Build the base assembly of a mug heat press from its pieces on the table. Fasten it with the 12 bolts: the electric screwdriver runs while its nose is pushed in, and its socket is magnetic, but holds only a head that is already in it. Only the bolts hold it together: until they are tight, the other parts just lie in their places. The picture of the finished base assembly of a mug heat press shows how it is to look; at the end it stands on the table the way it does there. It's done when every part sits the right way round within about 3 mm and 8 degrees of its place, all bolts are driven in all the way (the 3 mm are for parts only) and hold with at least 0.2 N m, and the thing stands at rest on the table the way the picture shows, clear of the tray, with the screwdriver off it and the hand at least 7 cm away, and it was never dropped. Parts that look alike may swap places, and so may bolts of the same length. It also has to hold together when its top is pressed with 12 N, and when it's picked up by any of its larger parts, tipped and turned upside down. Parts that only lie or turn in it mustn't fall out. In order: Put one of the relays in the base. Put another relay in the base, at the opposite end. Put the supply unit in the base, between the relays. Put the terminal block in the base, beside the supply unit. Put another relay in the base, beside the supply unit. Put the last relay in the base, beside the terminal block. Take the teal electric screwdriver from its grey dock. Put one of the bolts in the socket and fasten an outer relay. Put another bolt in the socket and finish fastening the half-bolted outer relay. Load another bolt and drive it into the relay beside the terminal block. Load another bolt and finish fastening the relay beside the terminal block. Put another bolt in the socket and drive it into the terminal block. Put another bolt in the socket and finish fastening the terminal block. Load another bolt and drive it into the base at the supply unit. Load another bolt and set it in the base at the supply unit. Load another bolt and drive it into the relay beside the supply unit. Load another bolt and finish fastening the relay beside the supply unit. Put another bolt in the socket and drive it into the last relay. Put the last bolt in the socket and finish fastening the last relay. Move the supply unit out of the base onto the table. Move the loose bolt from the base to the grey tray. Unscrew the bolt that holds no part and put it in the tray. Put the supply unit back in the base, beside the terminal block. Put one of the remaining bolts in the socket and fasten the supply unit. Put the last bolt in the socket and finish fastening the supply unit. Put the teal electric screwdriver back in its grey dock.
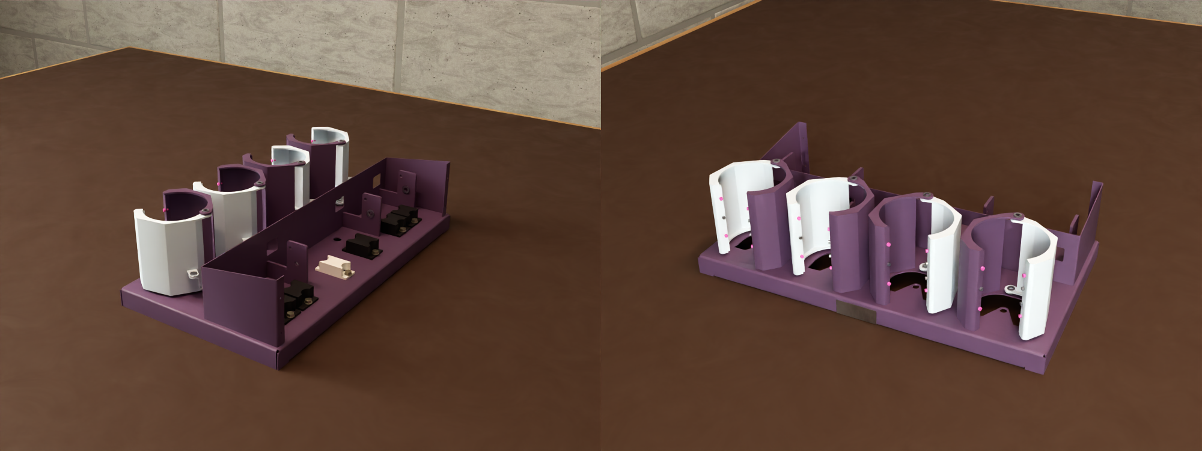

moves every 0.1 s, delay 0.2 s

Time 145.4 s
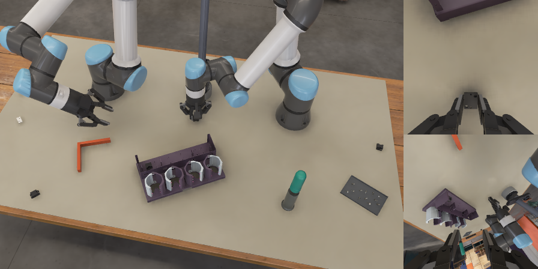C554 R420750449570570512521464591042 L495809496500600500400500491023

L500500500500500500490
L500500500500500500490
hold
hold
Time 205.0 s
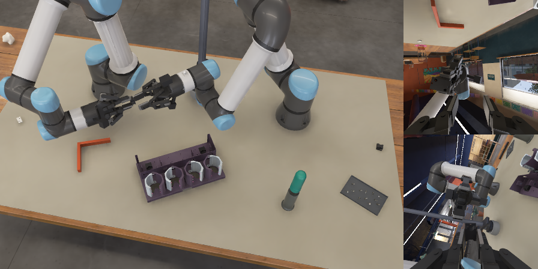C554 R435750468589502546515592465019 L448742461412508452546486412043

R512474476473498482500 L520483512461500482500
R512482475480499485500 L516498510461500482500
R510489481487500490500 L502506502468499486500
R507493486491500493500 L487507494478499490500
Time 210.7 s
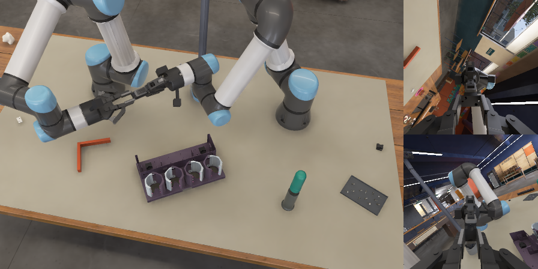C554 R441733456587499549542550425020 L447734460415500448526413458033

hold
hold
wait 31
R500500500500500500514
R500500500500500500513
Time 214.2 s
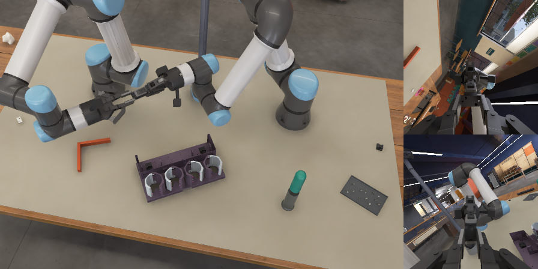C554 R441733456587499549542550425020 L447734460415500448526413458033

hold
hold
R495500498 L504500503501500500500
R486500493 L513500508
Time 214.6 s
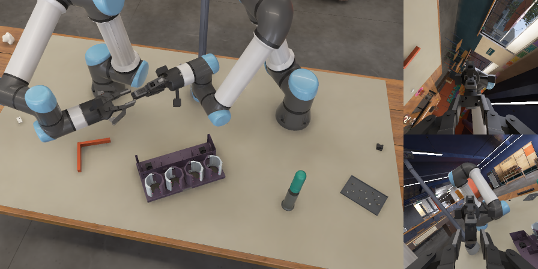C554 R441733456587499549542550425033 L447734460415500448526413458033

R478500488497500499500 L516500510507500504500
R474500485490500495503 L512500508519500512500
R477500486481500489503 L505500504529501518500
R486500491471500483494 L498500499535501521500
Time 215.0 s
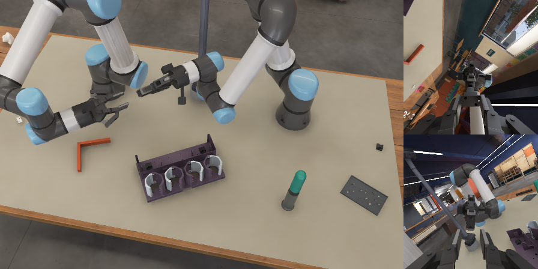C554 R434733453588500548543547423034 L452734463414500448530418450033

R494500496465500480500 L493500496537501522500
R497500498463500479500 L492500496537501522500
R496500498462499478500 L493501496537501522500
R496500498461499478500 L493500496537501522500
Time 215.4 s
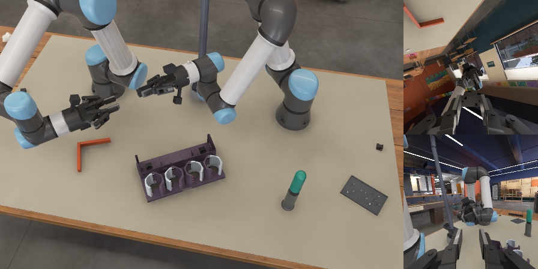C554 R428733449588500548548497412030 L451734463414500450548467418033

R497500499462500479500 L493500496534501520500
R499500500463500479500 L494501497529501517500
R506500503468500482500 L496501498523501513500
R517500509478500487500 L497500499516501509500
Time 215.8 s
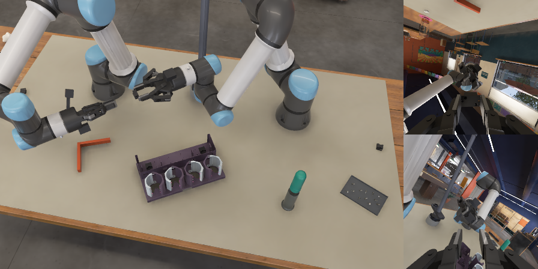C554 R427733448588500548537435433030 L448734461413500451547528416033

R521500512487500493500 L498499499509500505500
R517501510495500497500
R510500506
R504500503 L500500500500500500500
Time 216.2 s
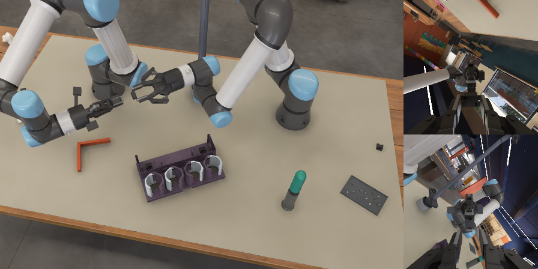C554 R433733452587499549524414456030 L447734460413499451542550424033

R501500501 L500500500
hold
hold
hold
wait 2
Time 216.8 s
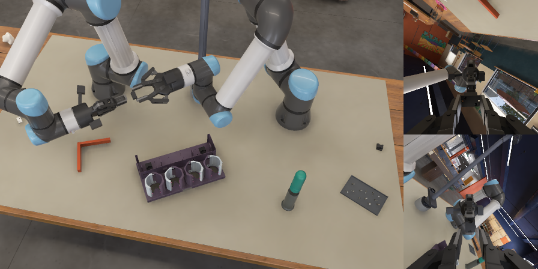C554 R435733453587499549524414455030 L447734460413500451542550424033

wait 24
R503500502
R508501506499499500500
R512501508
R511500507
R508499506
R505500503
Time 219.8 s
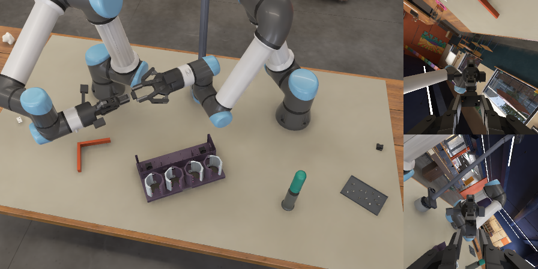C554 R438734455587499549524413456030 L447734460413500451542550424033

hold
hold
R500499500500500500489
hold
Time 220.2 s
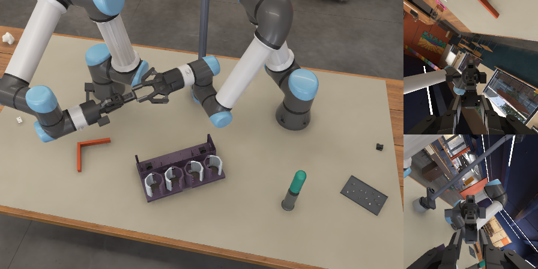C554 R441734457587499549524413456030 L447734460413500451542550424033

R500500500
hold
R500500500500500500490
R500500500500500500490
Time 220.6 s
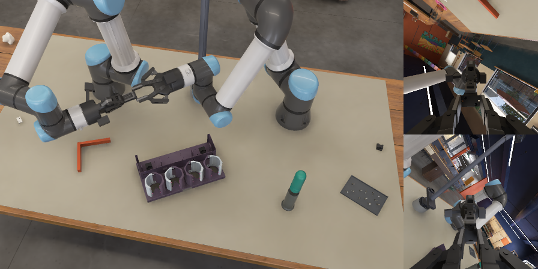C554 R441734457587499549524413456020 L447734460413500451542550424033

R500500500500500500490
hold
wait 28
L500500500500500500514
L500500500500500500512
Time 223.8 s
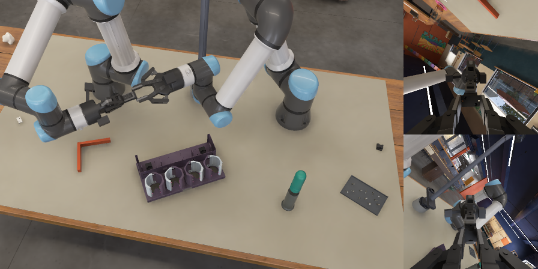C554 R440734457587499549524413456020 L447734460413500451542550424033

hold
hold
R499500500 L501500501
R492500495 L509500505
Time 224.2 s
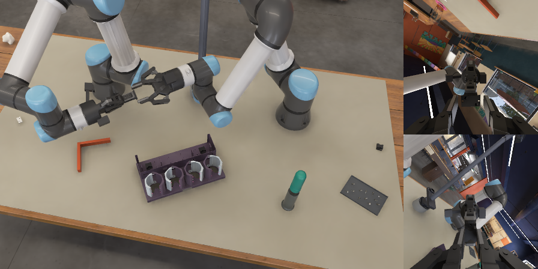C554 R440734457587499549524413456019 L447734460413500451542550424045

R485502490499500501500 L519500510
R493514488492499509500 L529501510502500496500
R508527488482499519500 L536503506503500491500
R522536489475498527500 L541507493506501483500
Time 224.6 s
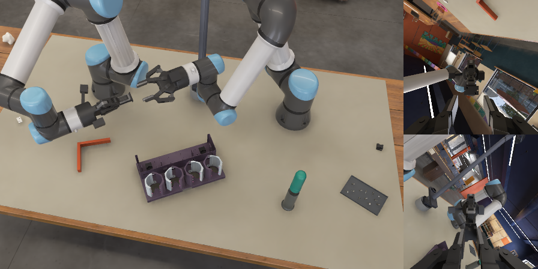C554 R436735454587502549526413458019 L452734463413500451542550424045

R530539491472497532500 L544512479509501474500
R534540493471496534500 L548514474511501468500
R534540493470496534500 L549515473512502467500
R534539493470495534500 L550514473513503467500
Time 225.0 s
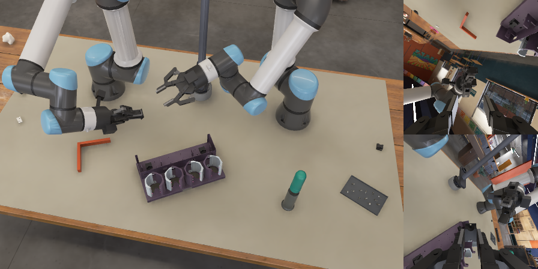C554 R446751450573551545561421490020 L470738458417530454555542428045

R533538492471494534500 L551513473514503467500
R531538492473493533500 L551512474514503467500
R530537492475493531500 L549511474513504467500
R524535493481495524500 L549510474513504468500
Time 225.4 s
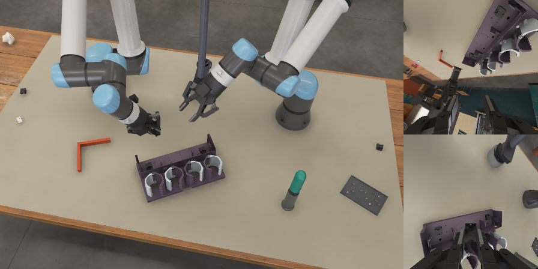C554 R461769446532592522590463523020 L492744446439572467568526431045

R517535494488497516500 L550510473514505468500
R509534495494498508500 L545509476514505471500
R504533496 L537507480512504476500
R501531498 L527505484509503482500
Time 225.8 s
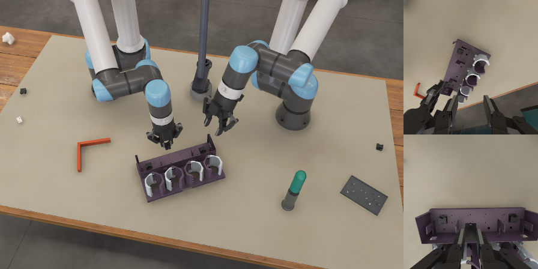C554 R469785443501600502594499534019 L513749435476596487570508429045

R501528498 L518504488506502487500
R501522499 L509502493503501492500
R500516499
R500509499 L500500499
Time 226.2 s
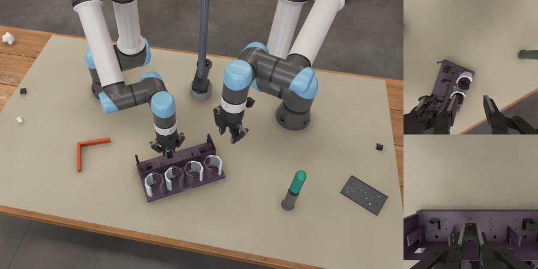C554 R470797442499600501594500534019 L524751429498600500568501427045

R500503500
hold
hold
hold
hold
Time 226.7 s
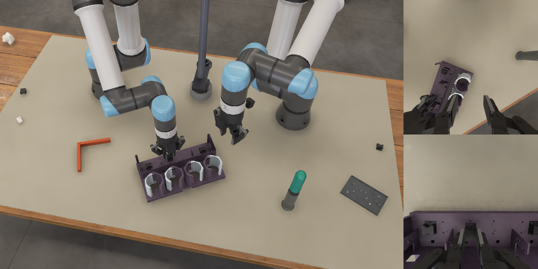C554 R470800442500600501594500534019 L524752429500600500568500427045

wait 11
R500502500501500500500
R500504499503500501500
R500506499
R500505499
R500504499
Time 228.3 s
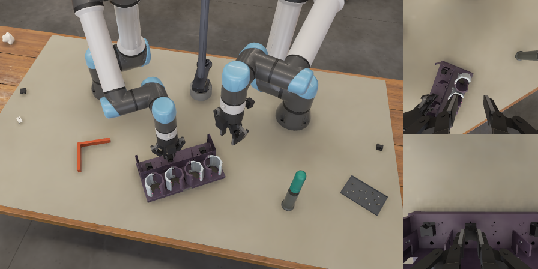C554 R470802442499600503594500534019 L524752429500600500568500427045

R500503500
R500503500
R500503500
hold
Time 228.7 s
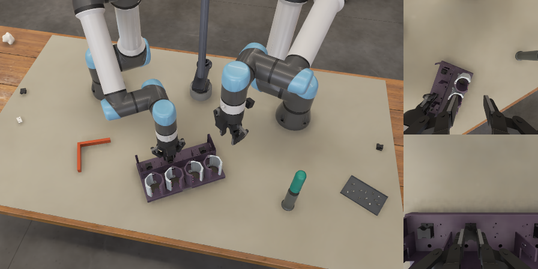C554 R470803442499600503594500534019 L524752429500600500568500427045

R500503500
hold
hold
hold
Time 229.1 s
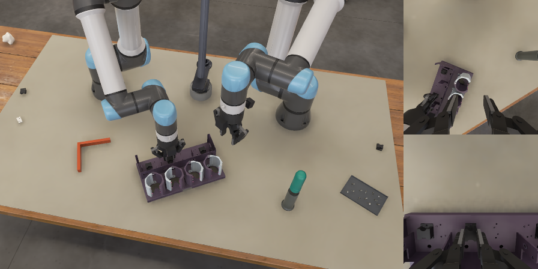C554 R470804441498600503594501534019 L524752429500600500568500427045

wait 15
R500502500501499500514
R500501500501499500507
R500501500
R500500500500500499500
hold
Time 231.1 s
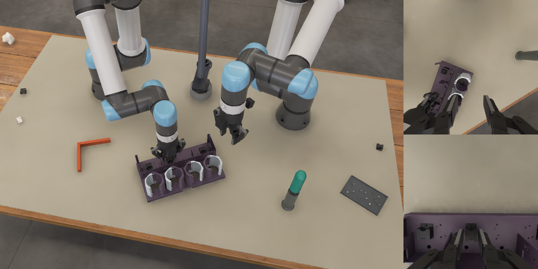C554 R470804442498600504594501535026 L524752429500600500568500427045

hold
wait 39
R500498500
R500490500
R500480500
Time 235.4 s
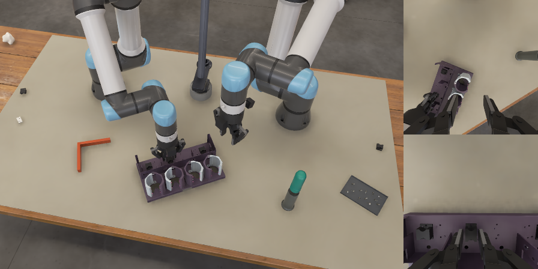C554 R470804442498600503594500535027 L524752429500600500568500427045

R499470502
R497463504500500500530
R491458508500502500500
R482458512501505500500
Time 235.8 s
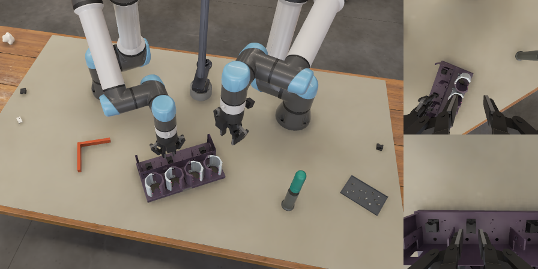C554 R470796442499600503594500535027 L524752429500600500568500427045

R467473514501509501500
R454489515500513501500
R448500516500516501500
R449503515500516501500
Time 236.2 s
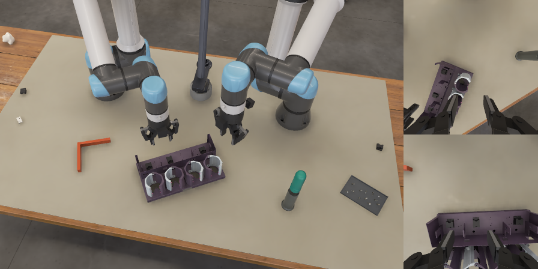C554 R462780446499600503596500528057 L524752429500600500568500427045

R448504515500516501500
R448503516500516501500
R447503517500516501500
R447503516500515501500
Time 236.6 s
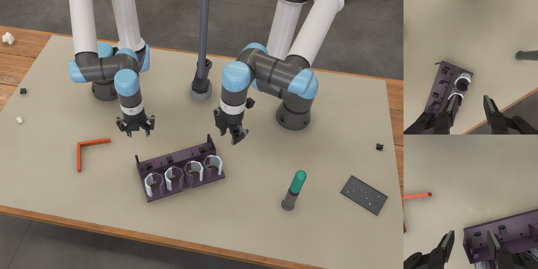C554 R440781453500600502600500505057 L524752429500600500568500427045

R447504515501515502500
R448504515501516502500
R447504516500516502500
R447504516500516501500
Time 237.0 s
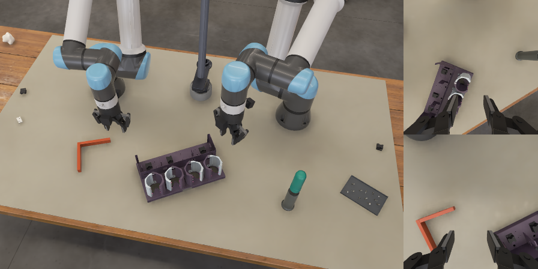C554 R417782460501600502598500482057 L524752429500600500568500427045

R447504516500516501500
R447503516500516502500
R447503517501516502500
R448504517501515501500
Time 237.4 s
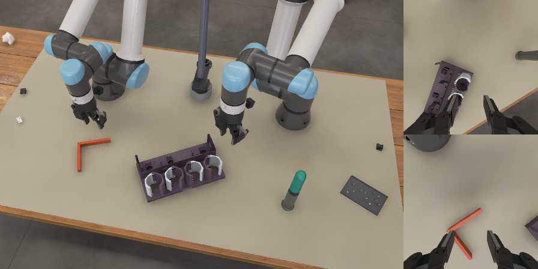C554 R395783467501600501591499459057 L524752429500600500568500427045

R447504516500515501500
R446504515500516501500
R447504515501516501500
R448503516501516501500
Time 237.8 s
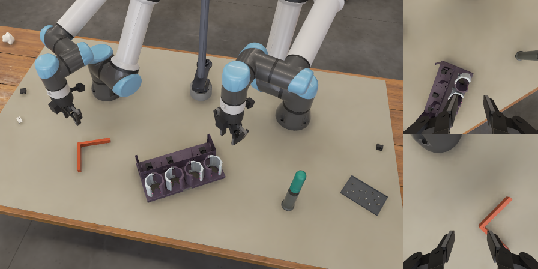C554 R372785473501600501579499439057 L524752429500600500568500427045

R448503516500516501500
R447503516500516501500
R448503516500516501500
R448503516500516502500
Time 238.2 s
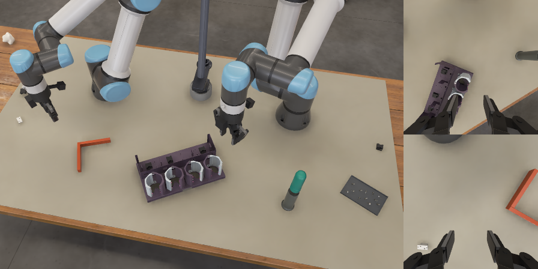C554 R349786480502600500563499422057 L524752429500600500568500427045

R448503515501515501500
R447504515501515501500
R449507515500515501500
R455511513500514501500
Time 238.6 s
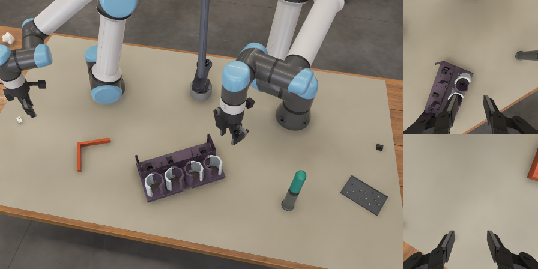C554 R327787487501600500543499410057 L524752429500600500568500427045

R468520510500510501500
R481527506500506501500
R491525503
R498517501
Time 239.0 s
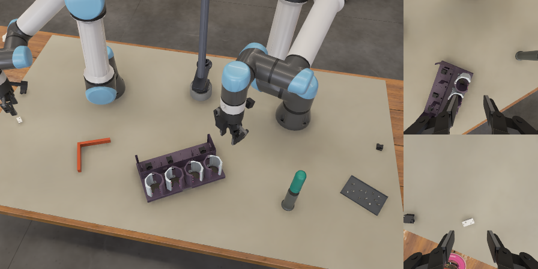C554 R308792492502600500525499403057 L524752429500600500568500427045

R500509500
hold
hold
hold
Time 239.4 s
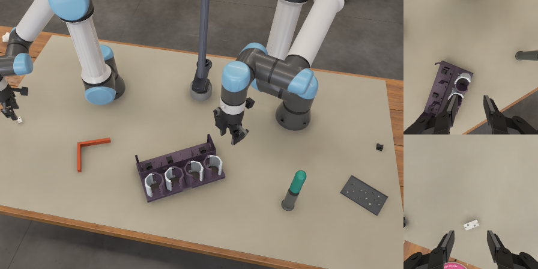C554 R306800493501600500522499402057 L524752429500600500568500427045

hold
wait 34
R500503500500494500490
R500508500500484500500
R500513499500478500500
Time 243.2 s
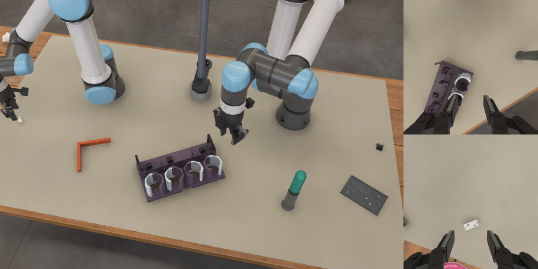C554 R306800493501600500522499403057 L524752429500600500568500427045

R499514499500475500500
R499514500500480500500
R500514500500490500500
R500511500500496501500
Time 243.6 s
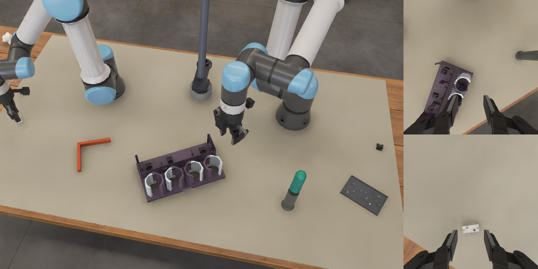C554 R306805493501600500550499413047 L524752429500600500568500427045

R500505500
R500502500500500500486
hold
hold
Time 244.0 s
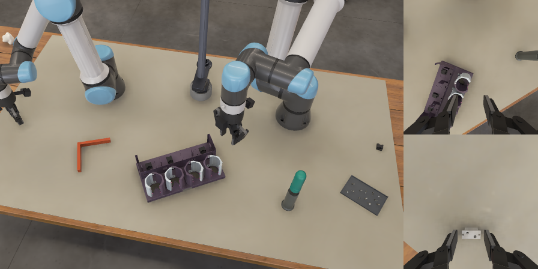C554 R306809493501600500559499419047 L524752429500600500568500427045

hold
R500500500500500500490
R500500500500500500490
R500500500500500500490
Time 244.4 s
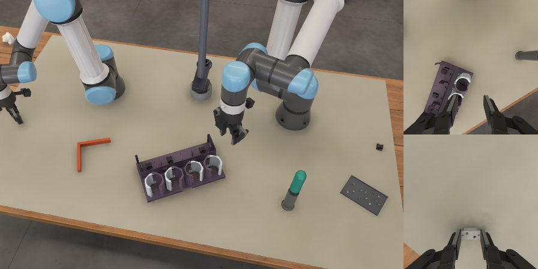C554 R306809493501600500559499419033 L524752429500600500568500427045

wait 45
R500497500 L498500501500502501480
R500488500 L489502504501507506500
R502477499500501499500 L479503509501514513500
R510468497499504496500 L469505515500521520500
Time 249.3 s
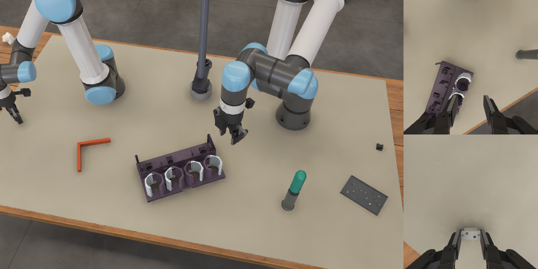C554 R306808493501600500559499419033 L523752429498600500566501425037

R520466495499508492500 L461506519498527526500
R535474491499513486500 L457507520495529529500
R547484488500518481500 L456507521493529531500
R552489487501519479500 L456506521490527532500
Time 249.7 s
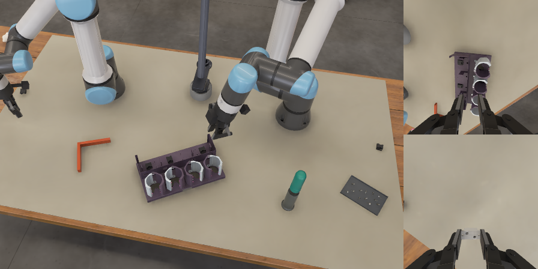C554 R312795491508600498551494414033 L509754436469595505534516407025

R552490487501519478500 L456505521487525532500
R552490488502519478500 L455505521484524533500
R552490488504519478500 L456505520482521533500
R549490489505517479500 L460505520482517531500
